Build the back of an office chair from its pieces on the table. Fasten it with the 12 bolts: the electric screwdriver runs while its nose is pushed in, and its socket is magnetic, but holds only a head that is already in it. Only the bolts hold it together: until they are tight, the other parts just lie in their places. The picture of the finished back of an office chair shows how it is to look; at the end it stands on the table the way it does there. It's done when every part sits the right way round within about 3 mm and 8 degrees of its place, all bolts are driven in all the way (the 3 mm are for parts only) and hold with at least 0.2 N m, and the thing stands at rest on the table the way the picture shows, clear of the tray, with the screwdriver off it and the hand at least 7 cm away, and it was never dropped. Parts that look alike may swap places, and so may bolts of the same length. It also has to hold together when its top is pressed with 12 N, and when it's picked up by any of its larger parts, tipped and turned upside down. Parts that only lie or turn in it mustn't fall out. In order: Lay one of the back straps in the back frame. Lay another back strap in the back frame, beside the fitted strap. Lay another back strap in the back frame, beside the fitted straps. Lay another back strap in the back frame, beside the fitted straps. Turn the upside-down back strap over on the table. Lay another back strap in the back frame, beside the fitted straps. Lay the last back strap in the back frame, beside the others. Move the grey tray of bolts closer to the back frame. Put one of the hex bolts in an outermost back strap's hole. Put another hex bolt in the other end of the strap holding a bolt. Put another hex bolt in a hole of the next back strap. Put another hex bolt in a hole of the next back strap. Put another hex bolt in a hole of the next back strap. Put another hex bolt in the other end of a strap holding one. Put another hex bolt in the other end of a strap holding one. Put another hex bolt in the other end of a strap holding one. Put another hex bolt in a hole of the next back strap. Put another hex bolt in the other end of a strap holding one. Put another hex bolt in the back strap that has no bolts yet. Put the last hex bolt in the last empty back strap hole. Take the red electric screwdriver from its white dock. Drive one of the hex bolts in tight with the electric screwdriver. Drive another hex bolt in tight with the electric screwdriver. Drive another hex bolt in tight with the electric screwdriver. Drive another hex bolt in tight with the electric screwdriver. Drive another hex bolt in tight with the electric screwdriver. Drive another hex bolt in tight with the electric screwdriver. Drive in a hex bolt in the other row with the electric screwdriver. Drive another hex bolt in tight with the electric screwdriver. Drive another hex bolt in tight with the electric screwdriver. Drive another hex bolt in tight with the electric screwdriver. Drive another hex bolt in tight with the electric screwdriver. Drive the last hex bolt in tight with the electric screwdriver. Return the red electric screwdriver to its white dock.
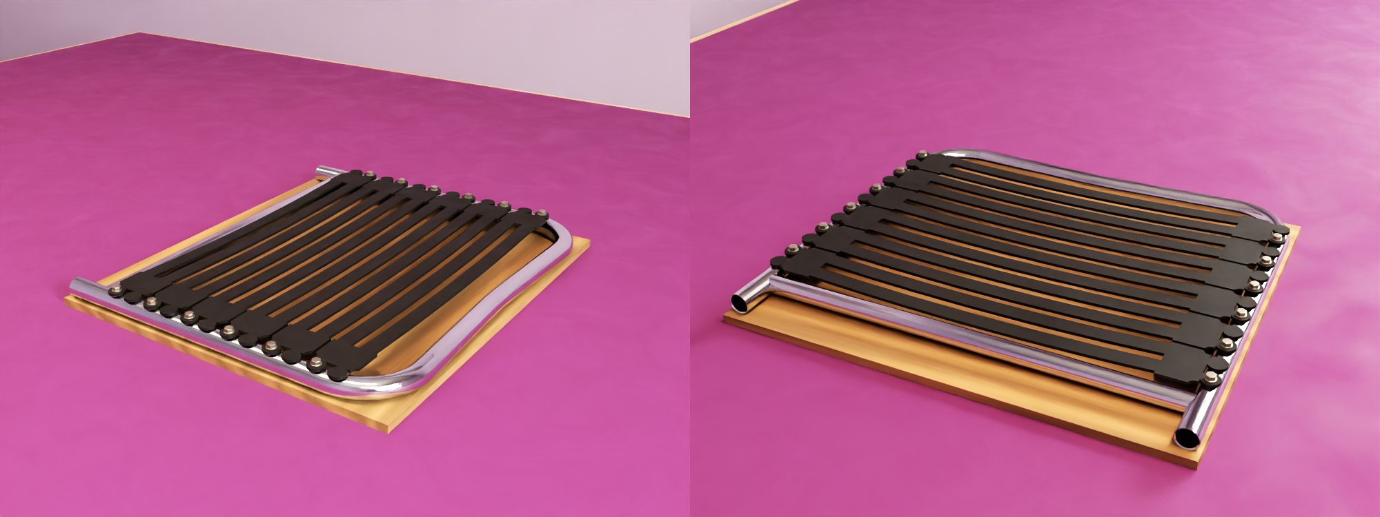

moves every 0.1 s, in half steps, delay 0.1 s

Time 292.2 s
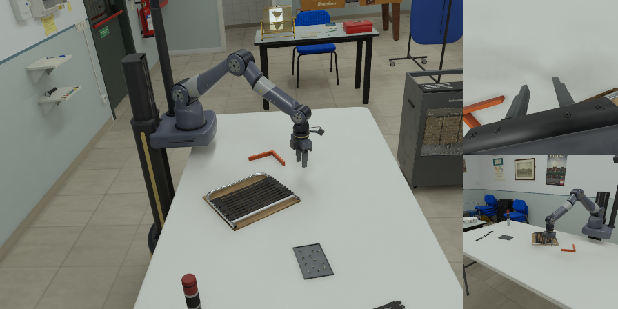C529 R557733641499600499530499405044e497624676

R563506523500508498500
R541504518500506500500
R525504513500504500500
R512502505
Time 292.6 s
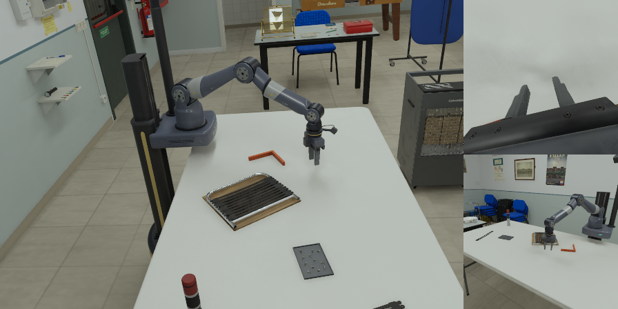C529 R569735645499600499525499403044e504634680

hold
hold
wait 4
B500497500
B501492500
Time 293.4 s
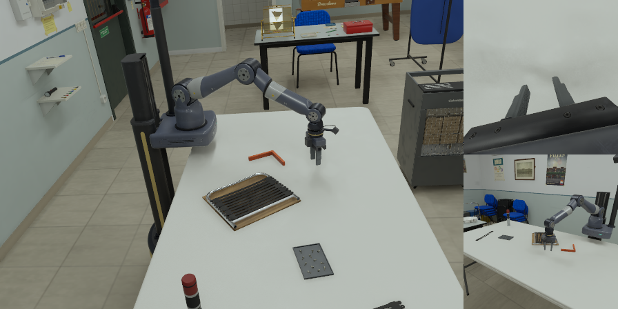C529 R570735646499600499525499403044e504636680

B503486500
B504480500
B504474500
B505469500
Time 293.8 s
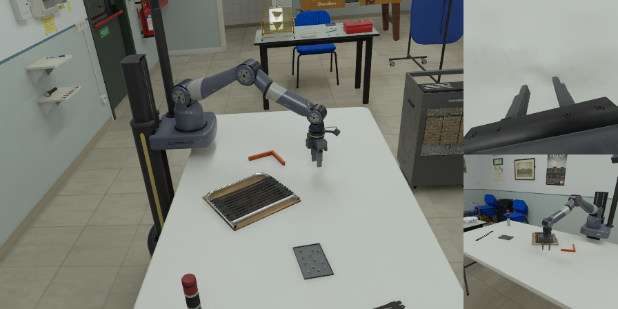C529 R571735640499600499525499403044e505636674

B506464500
B507459500
B507454500
B508450500
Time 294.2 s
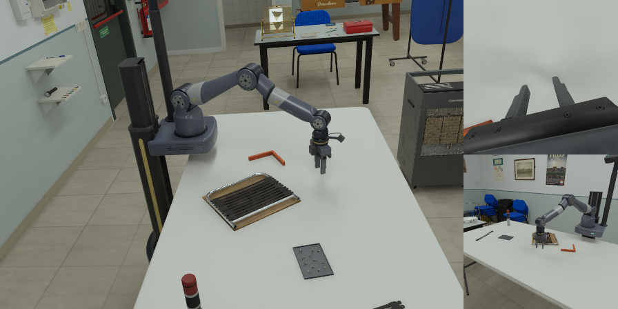C529 R572735624499600499525499403044e506636658

B509446500
B509442500
B510438500
B511435500
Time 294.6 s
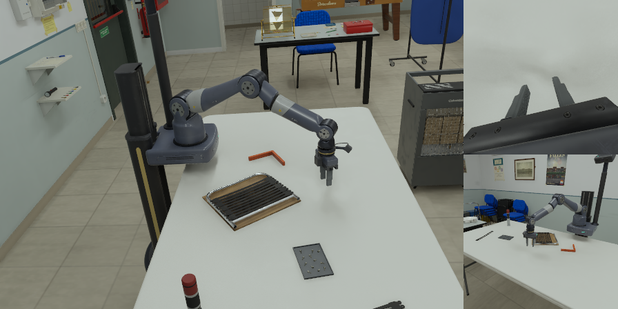C529 R574735601499600499525499403044e508636635

B511434500
B511431500
B511429500
B511430500
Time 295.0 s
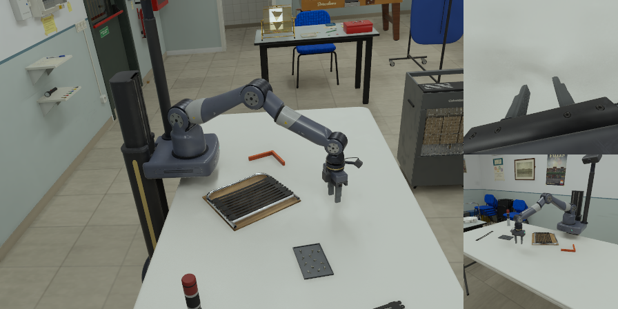C529 R576735571499600499525499403044e510636605

B512429500
B512429500
B511430500
B511429501
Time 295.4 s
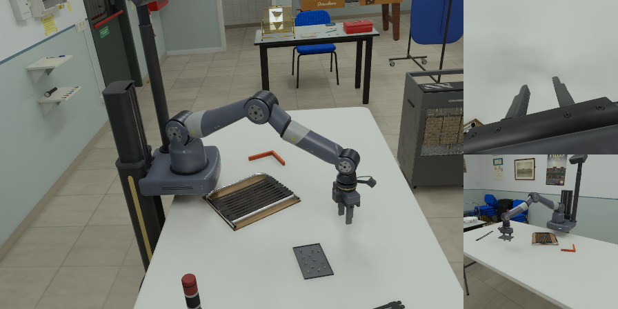C529 R578735539499600499525499403044e512636573

B511430500
B511433500
B511434500
B510438500
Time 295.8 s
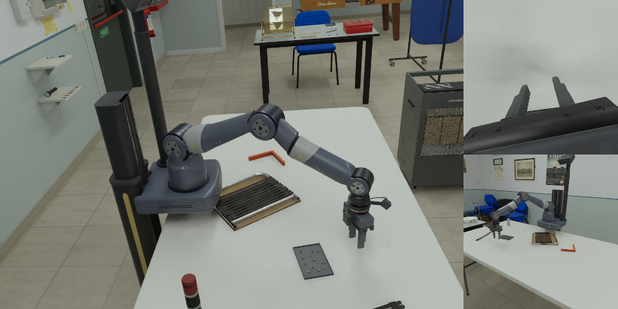C529 R580735508499600499525499403044e514636542

B510440500
B509445500
B508450500
B508453500
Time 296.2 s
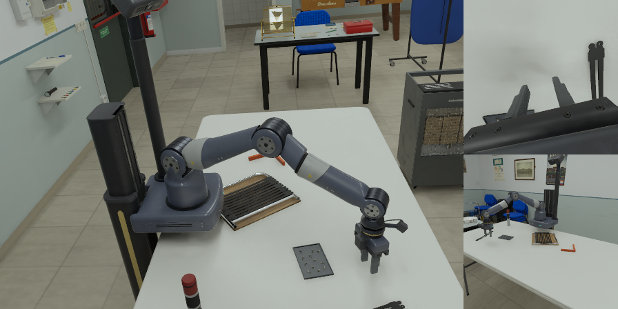C529 R583735481499600499525500403044e516636516

B507458500
B506464500
B505468500
B504473500
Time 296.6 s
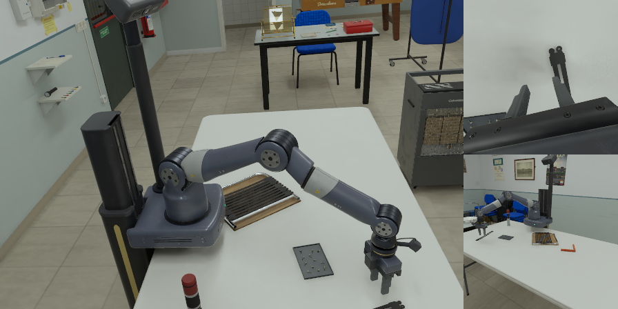C529 R584735462499600499525500403044e518636497

B503479500
B503485500
B502491500
hold
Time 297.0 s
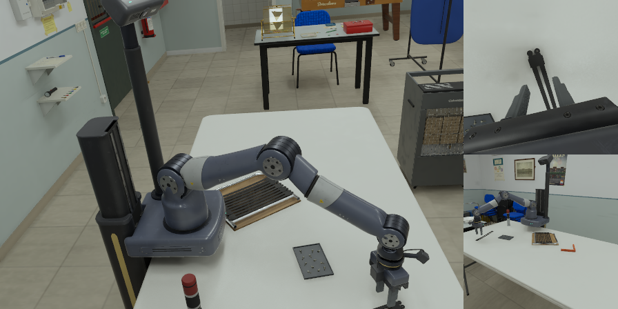C529 R585735452499600499525499403044e519636487

hold
hold
hold
hold
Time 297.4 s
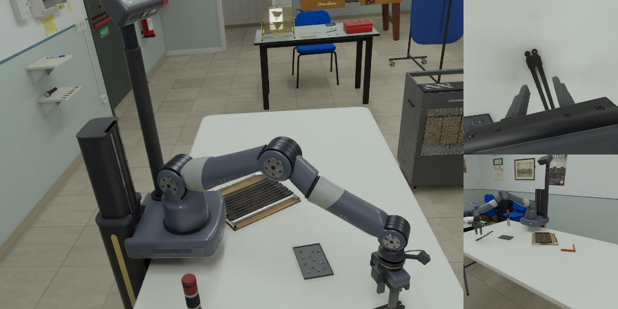C529 R585735452499600499525499403044e519636486

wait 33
R498504500
R496522502
R494534502
R496536502
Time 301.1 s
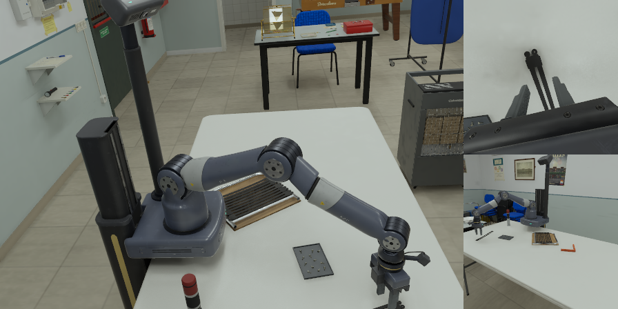C529 R585737452499600499525499403044e519637486

R496532504
R496526504
R496520502
R496512500
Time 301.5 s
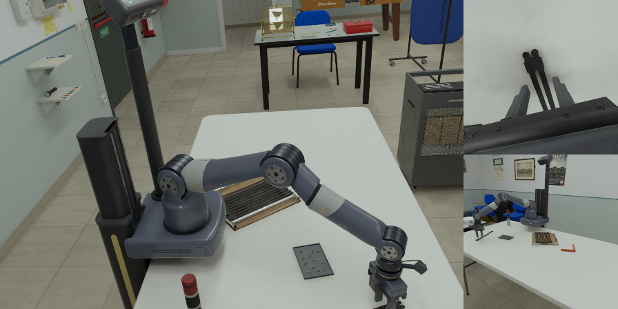C529 R584745452499600499525499403044e520641485

R498506500
R498504500
hold
hold
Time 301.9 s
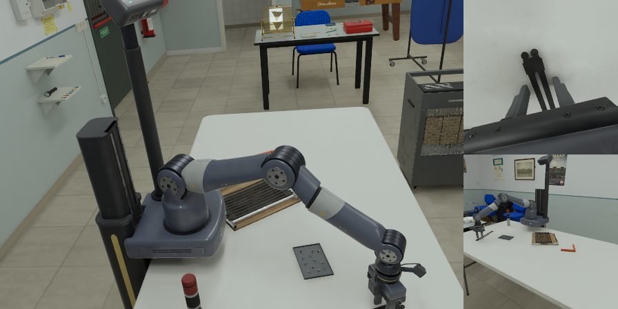C529 R584747452499600499525499403044e521642485

R498498500502500498494
hold
R498498500500500500500
R498498500498500500494
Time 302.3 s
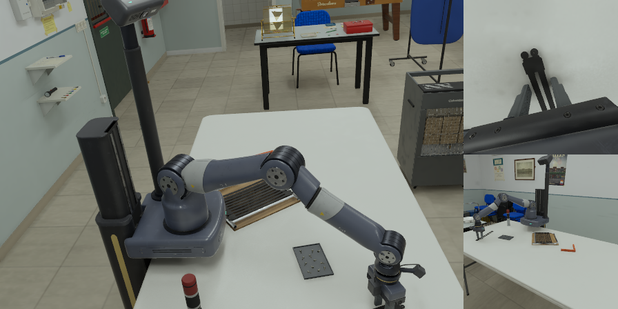C529 R584747452500600500525500403038e520642485

hold
R500498500500500500494
hold
R498498502500500500494
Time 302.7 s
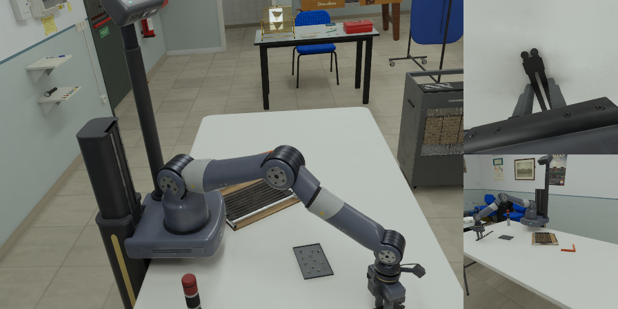C529 R584747452500600499525499403028e520642485

hold
hold
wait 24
R498494500
R498488502
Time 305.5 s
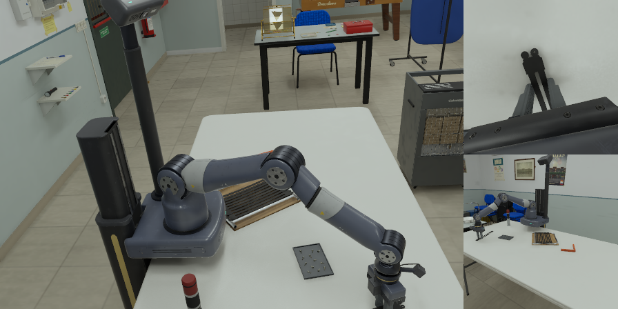C529 R584747453500600499525500403028e520642485

R495480514500496500500
R487476533500488500500
R480474557500474500500
R475476575500460500500
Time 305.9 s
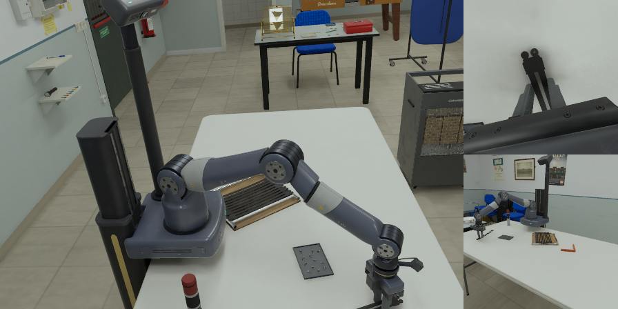C529 R582744456500600499529499404028e520637487

R472478587500452502500
R472480591502452502500
R466484592502454500500
R460488596500452500500
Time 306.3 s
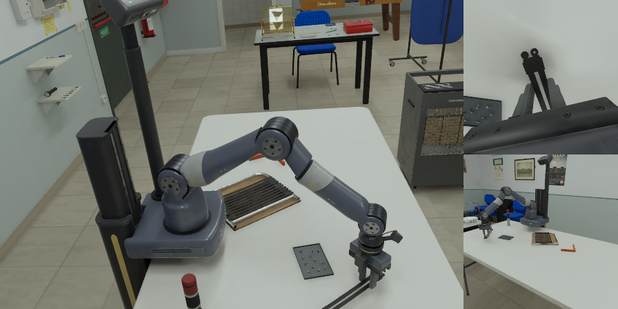C529 R577739474500600499559500419028e518624496

R460490596500454500500
R462492594502454502500
R458490594502454502500
R458488594500454500500
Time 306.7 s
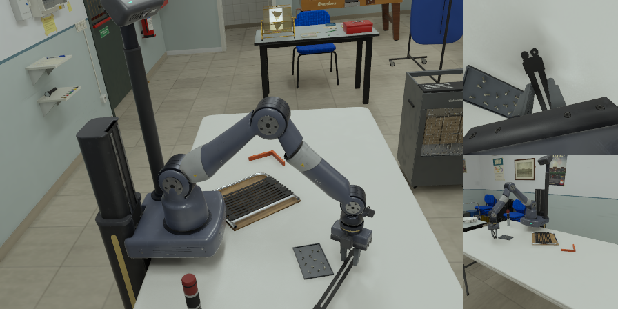C529 R569737495500600500584500445028e515614508

R458490592500456500500
R458494590502456500500
R456496586502454500500
R450496584500454500500
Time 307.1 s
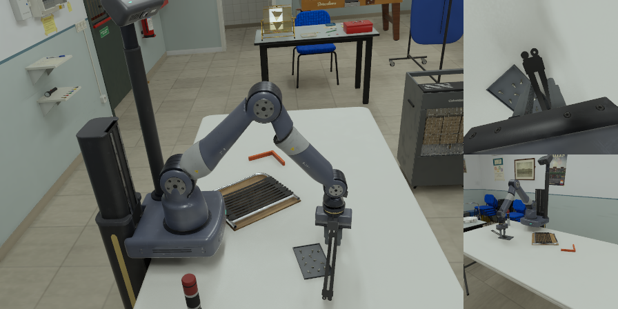C529 R560736515500600500597500477028e512607519

R447494580500456500500
R443492582500454500500
R441492579502454502500
R439494577502456502500
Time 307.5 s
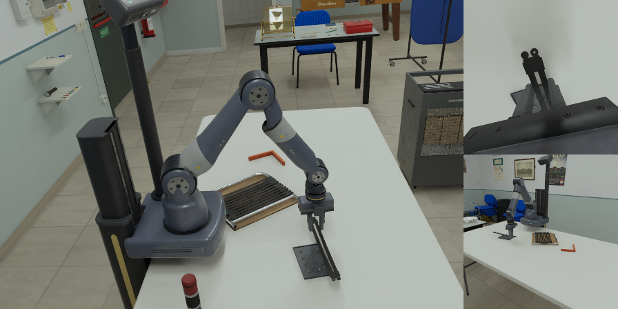C529 R549735534500600499599500512028e507602531

R439494573500456500500
R437494573500454500500
R433496571502456500500
R433498569502456500500
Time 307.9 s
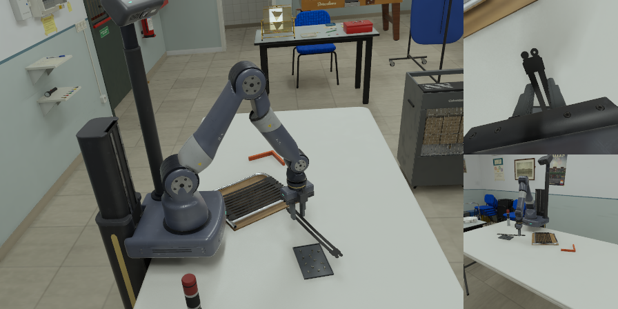C529 R535734551500600499589500545028e501598541

R433498569500456502500
R435498569500456502500
R431496569502454500500
R431494565502454500500
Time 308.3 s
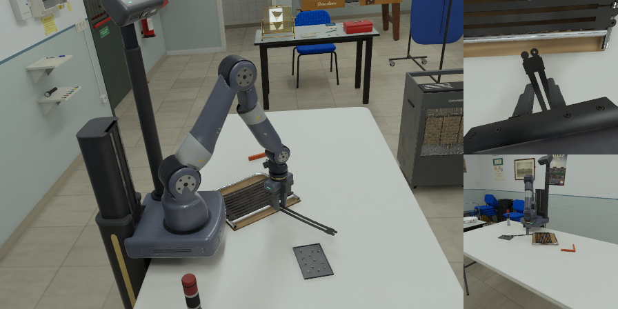C529 R521733566500600499569501572028e494596552

R430494559500458502500
R428496557500458502500
R426498555502456500500
R426498553502456500500
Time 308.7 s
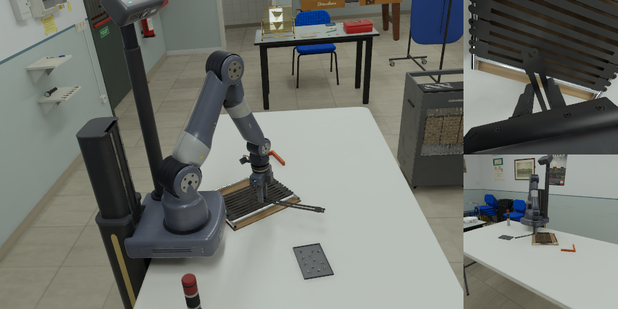C529 R505733580500600499540501592028e484594562

R422498553502454502500
R420498553500454502500
R420498553500454500500
R420496551502454500500
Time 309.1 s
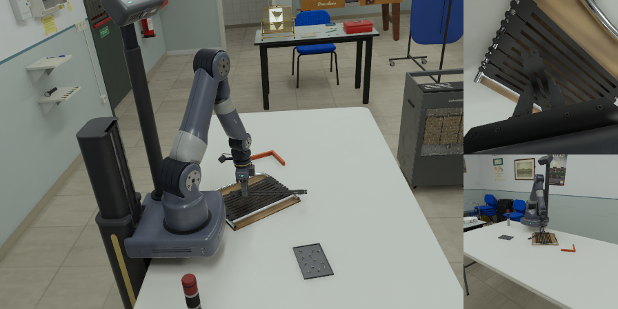C529 R488732592500600500507500600028e473593571

R420494549502450502500
R422494543500450502500
R436498537500456502500
R449502530500462502500
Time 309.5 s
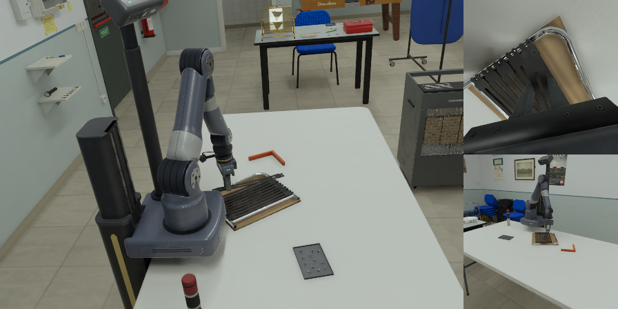C529 R471732603500600500470500595028e461593577

R465504520500474502500
R478504511502486500500
R490502504502494500500
hold
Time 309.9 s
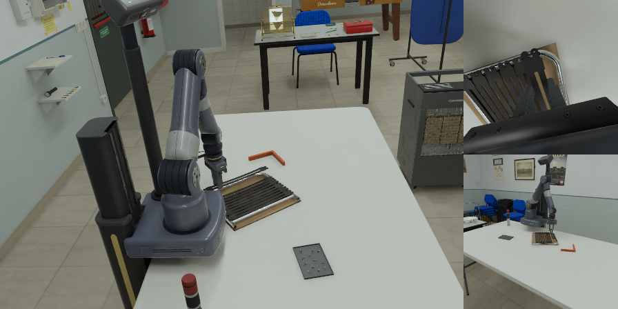C529 R463732608500600500451500587028e456594580

hold
hold
hold
hold
hold
hold
R500500498
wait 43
R502504500
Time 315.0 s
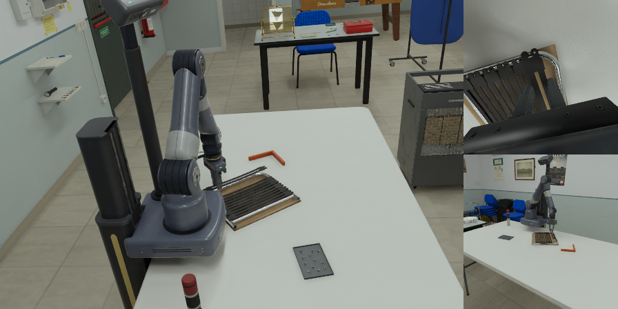C529 R462733608500600500450500587028e456594580

R508516504
R510524504
R510528502500502500500
R508526502
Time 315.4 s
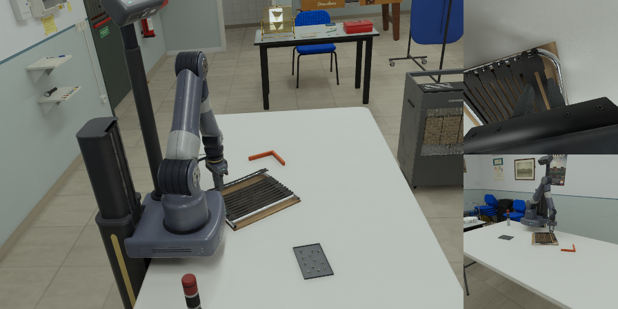C529 R464737609499600500450500587028e457597583

R504524502
R502518502
R500510498
R500506498
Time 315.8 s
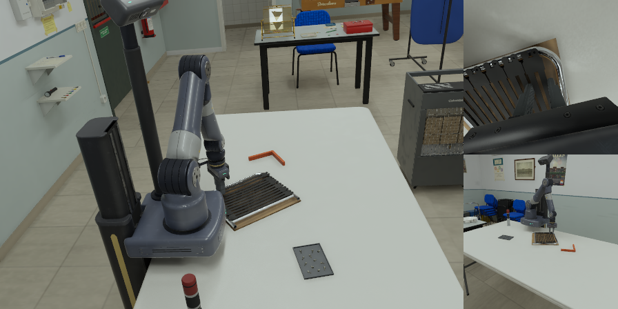C529 R465742610500600500451500587028e459601587

hold
R500502498
hold
R500500498
hold
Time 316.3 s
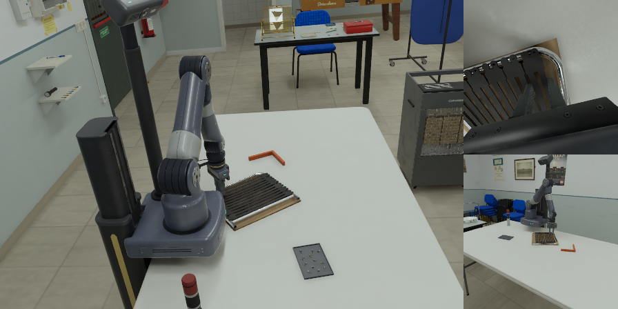C529 R465742610500600500451500587028e459602588

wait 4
R500500500500500500515
R500500500500500500504
hold
hold
hold
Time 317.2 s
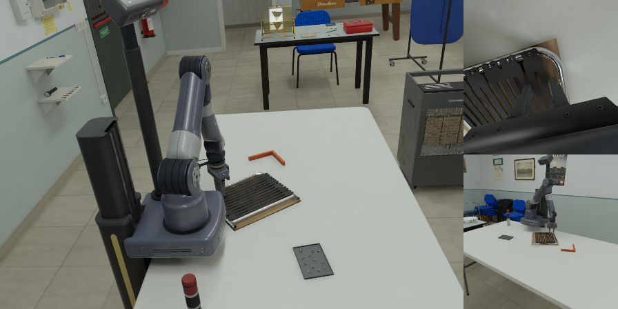C529 R464742610500600499451500587032e459602588

hold
hold
hold
hold
hold
hold
hold
hold
hold
hold
hold
R500500498
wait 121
R500496498
R500490498
R502478496500500500540
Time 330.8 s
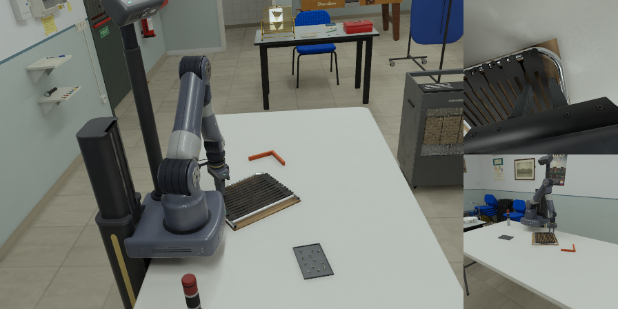C529 R464742610500600500451500587032e459602588

R506468492500500500540
R515458479500508500540
R528450463500522500540
R540450448500532500540
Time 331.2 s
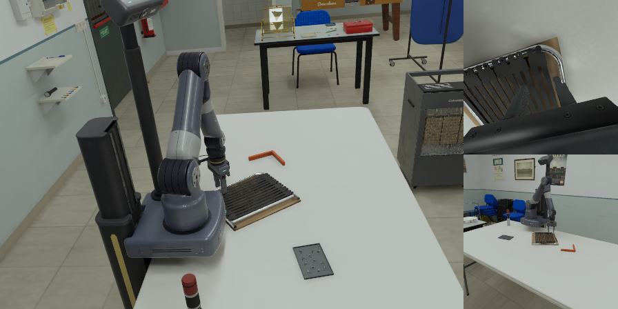C529 R466736608500600500453500588052e459597582

R547452440500538500540
R551460434500540500540
R553468432500538500500
R553474430500538500500
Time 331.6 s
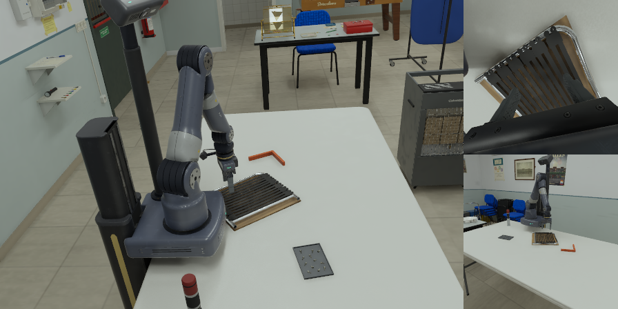C529 R476726595499600500478499598086e463588567

R553480430498540498500
R553484428498540498500
R557484424500538500500
R557484422500538500500
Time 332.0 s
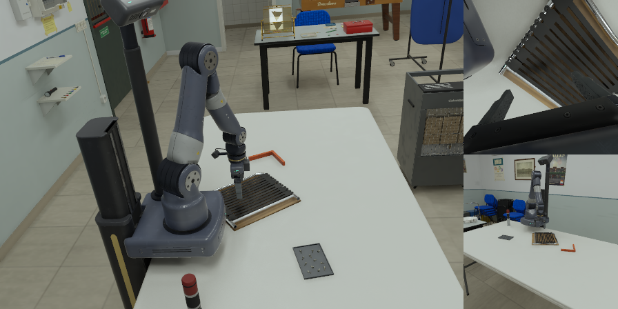C529 R488721580499600500508500600110e468584555

R555486422498538498500
R557488424498538498500
R559492425498538498500
R559494425498540498500
